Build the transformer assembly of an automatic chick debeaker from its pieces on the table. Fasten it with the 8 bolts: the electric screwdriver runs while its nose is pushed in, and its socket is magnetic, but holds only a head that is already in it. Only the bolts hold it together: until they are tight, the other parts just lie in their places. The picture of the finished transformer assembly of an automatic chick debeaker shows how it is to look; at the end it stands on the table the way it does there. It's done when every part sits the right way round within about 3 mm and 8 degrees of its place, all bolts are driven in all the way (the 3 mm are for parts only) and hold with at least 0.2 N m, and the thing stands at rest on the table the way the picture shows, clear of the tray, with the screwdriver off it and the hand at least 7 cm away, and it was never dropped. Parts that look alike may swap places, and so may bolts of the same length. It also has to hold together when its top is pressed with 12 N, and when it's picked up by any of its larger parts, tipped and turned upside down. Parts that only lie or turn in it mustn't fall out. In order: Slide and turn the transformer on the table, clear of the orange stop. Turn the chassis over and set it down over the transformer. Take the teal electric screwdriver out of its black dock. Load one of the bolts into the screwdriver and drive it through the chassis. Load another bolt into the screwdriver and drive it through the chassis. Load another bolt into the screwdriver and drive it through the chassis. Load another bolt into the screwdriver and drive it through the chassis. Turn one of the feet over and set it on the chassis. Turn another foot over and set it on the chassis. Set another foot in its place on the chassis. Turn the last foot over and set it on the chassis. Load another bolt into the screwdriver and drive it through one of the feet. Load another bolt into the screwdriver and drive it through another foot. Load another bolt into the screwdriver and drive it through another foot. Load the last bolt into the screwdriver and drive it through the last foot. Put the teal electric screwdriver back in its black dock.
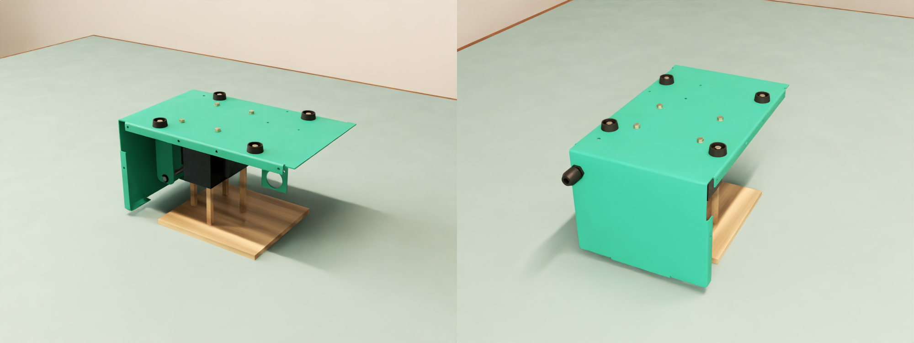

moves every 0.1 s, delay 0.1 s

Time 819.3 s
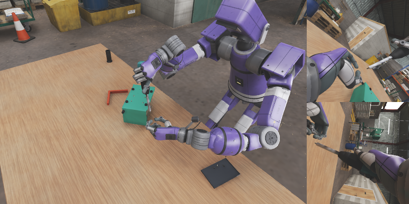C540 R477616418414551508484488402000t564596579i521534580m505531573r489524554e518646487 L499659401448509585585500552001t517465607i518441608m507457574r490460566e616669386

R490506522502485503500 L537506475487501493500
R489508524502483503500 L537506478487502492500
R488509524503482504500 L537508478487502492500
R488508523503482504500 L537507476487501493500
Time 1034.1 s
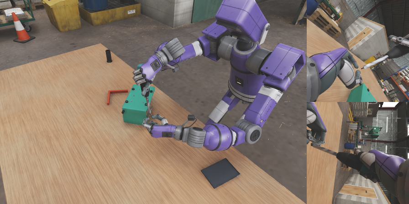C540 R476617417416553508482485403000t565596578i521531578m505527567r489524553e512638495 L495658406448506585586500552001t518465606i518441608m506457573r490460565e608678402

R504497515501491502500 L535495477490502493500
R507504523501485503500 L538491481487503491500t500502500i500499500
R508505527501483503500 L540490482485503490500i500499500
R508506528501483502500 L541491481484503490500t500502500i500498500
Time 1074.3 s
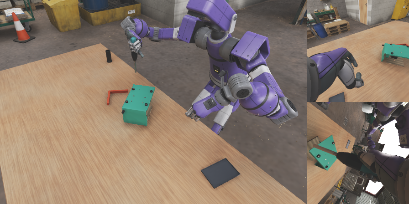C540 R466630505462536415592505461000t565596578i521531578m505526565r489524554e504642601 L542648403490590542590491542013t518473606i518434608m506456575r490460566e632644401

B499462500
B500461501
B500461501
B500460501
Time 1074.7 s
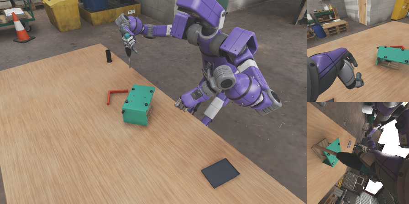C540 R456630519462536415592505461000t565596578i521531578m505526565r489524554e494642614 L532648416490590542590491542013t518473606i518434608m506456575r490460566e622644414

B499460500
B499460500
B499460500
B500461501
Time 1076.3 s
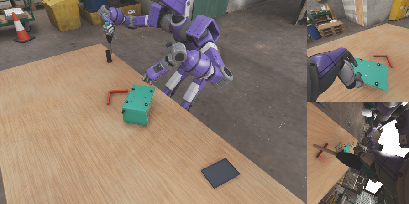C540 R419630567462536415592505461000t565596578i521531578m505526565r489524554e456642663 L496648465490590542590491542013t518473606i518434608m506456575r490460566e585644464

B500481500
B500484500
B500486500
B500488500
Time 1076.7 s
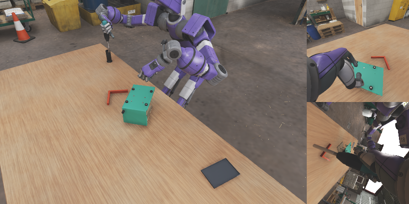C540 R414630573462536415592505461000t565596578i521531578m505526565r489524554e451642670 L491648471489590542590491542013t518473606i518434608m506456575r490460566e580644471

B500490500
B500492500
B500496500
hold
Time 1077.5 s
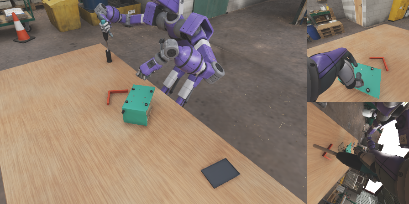C540 R412630576462536415592505461000t565596578i521531578m505526565r489524554e448642674 L489648474489590542590491542013t518473606i518434608m506456575r490460566e577644475

hold
hold
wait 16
R499499505501501500500
R494499520501505500500
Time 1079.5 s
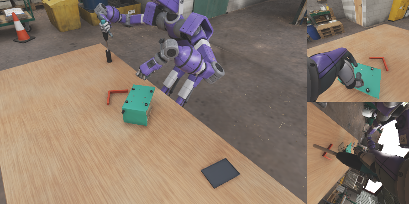C540 R412630576462536415592505461000t565596578i521531578m505526565r489524554e448642674 L489648474489590542590491542013t518473606i518434608m506456575r490460566e577644475

R490499533501509500500
R489499539501511500500
R489499539500511500500
R488499538501511499500
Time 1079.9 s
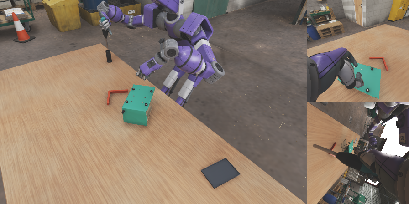C540 R407630591451536420586505449000t565596578i521531578m505526565r489524554e454647678 L489648474489590542590491542013t518473606i518434608m506456575r490460566e577644475

R487499539501511499500
R488499540501511500500e513510505
R488500539501510500500
R488504537501510499500
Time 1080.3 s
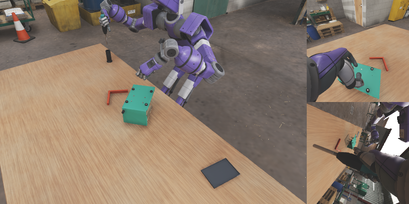C540 R402630608439535429577505436000t565596578i521531578m505526565r489524554e461654680 L489648474489590542590491542013t518473606i518434608m506456575r490460566e577644475

R489511533501510499500
R492521522501506499500
R496528511501503500500
R499528503
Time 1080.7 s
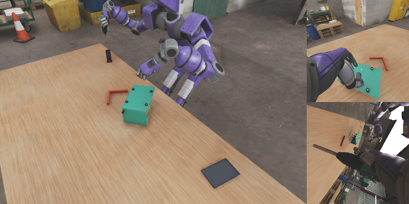C540 R397636621432536436569505428000t565596578i521531578m505526565r489524554e465660680 L489648474489590542590491542013t518473606i518434608m506456575r490460566e577644475

R500523500
R500511500
hold
R501499500501500499500
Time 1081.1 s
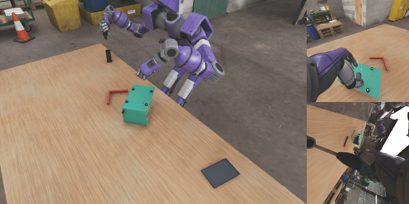C540 R397644621431535437569505427000t565596578i521531578m505526565r489524554e469666678 L489648474489590542590491542013t518473606i518434608m506456575r490460566e577644475

hold
hold
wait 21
R500506500e504501502
R501518500
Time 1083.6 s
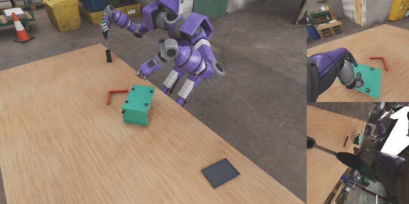C540 R397644621431536437569505427000t565596578i521531578m505526565r489524554e469665678 L489648474489590542590491542013t518473606i518434608m506456575r490460566e577644475

R501528500
R501531500
R502531500
R501530500
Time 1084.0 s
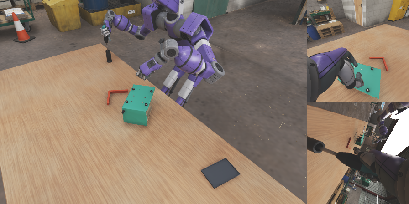C540 R397655621431536437569505428000t565596578i521531578m505526565r489524554e474670677 L489648474489590542590491542013t518473606i518434608m506456575r490460566e577644475

R501527500
R501522499
R500513500
R500506500
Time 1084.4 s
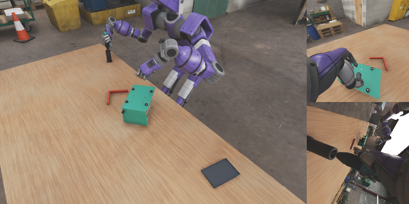C540 R398667621431536437569505427000t565596578i521531578m505526565r489524554e478675674 L489648474489590542590491542013t518473606i518434608m506456575r490460566e577644475

hold
hold
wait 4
R500500500
R500502500
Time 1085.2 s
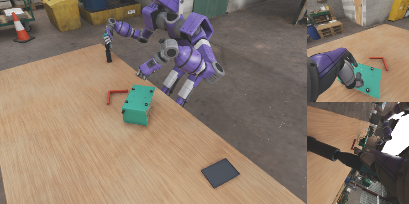C540 R398669621431536437569505427000t565596578i521531578m505526565r489524554e479676674 L489648474489590542590491542013t518473606i518434608m506456575r490460566e577644475

R500504500
R501505501
R501505501
R500504500
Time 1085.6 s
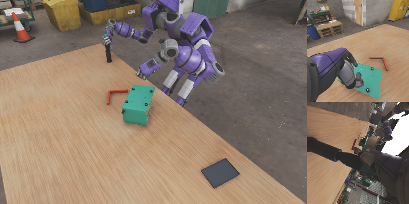C540 R398671621431536437569505427000t565596578i521531578m505526565r489524554e479676674 L489648474489590542590491542013t518473606i518434608m506456575r490460566e577644475

R500499500
hold
hold
hold
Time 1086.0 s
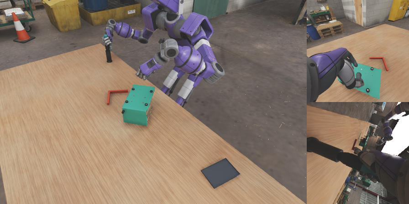C540 R397671621431536437569505427000t564596578i521531578m505526565r489524554e479676673 L489648474489590542590491542013t518473606i518434608m506456575r490460566e577644475

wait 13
R500500500500500500500i501501493m500501495r500502496
Ri500509506m500507514r501505515
Ri501530522m500526535r500520537
R501499500i502544524m500553543r499545548
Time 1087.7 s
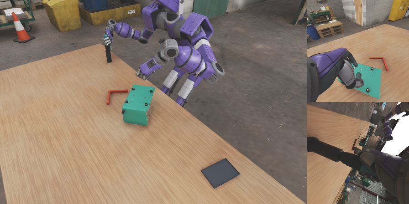C540 R397671621431535437568505427000t565596579i521535583m505529572r489526561e479677673 L489648474489590542590491542013t518473606i518434608m506456575r490460566e577644475

Ri502538516m500554531r497554536
Ri501523507m500537513r498538516
Ri501511502m500514502r499513504
Ri500504501m500502500r500503501
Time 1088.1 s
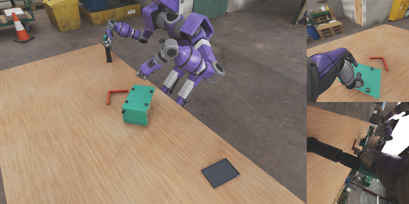C540 R398671621431536437569505427000t564595580i523578605m505584611r487578605e479676673 L489648474489590542590491542013t518473606i518434608m506456575r490460566e577644475

Rm500499500r500500501
Rr500501500
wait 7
R503500498
R509500495
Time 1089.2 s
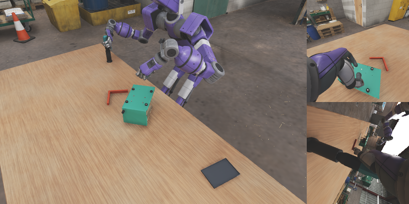C540 R398671621431536437569505427000t564595580i523580605m505584611r487578606e479676673 L489648474489590542590491542013t518473606i518434608m506456575r490460566e577644475

R516501496
R523501499
R525497502
R525492503
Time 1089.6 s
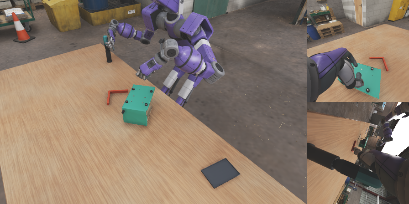C540 R404671620431536438568505427000t564595580i523580605m505584611r487578606e485679673 L489648474489590542590491542013t518473606i518434608m506456575r490460566e577644475

R519484501
R512476500
R506472499
R504470499
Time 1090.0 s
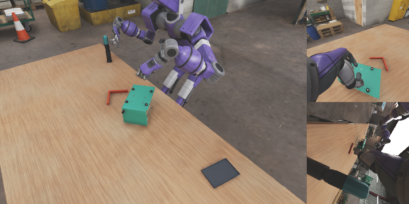C540 R413665620431536438568505427000t564595580i523580605m505584611r487578606e490679675 L489648474489590542590491542013t518473606i518434608m506456575r490460566e577644475

R504470499
R504470500
R503478499
R501490500
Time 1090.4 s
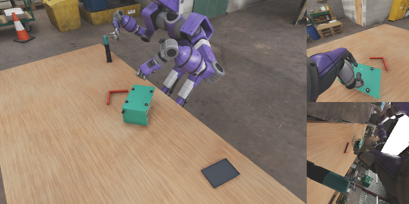C540 R415651620431536437569505427000t564595580i523580605m505584611r487578606e485674678 L489648474489590542590491542013t518473606i518434608m506456575r490460566e577644475

hold
hold
hold
hold
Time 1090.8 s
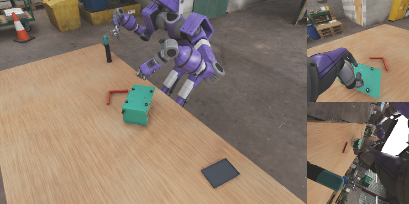C540 R415649620431536437569505427000t564595580i523580605m505584611r487578606e483673679 L489648474489590542590491542013t518473606i518434608m506456575r490460566e577644475

hold
hold
hold
hold
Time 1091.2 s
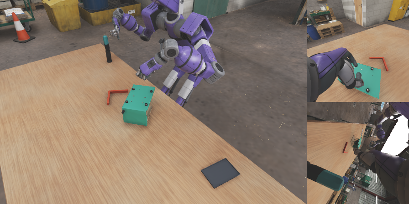C540 R415649620431536437569505427000t564595580i523580605m505584611r487578606e484673679 L489648474489590542590491542013t518473606i518434608m506456575r490460566e577644475

hold
hold
hold
hold
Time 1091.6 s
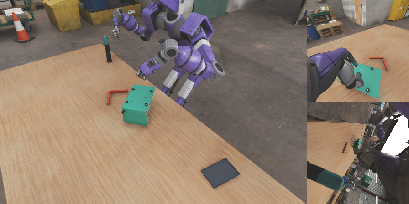C540 R415649620431536437569505427000t564595580i523580605m505584611r487578606e484673679 L489648474489590542590491542013t518473606i518434608m506456575r490460566e577644475

done
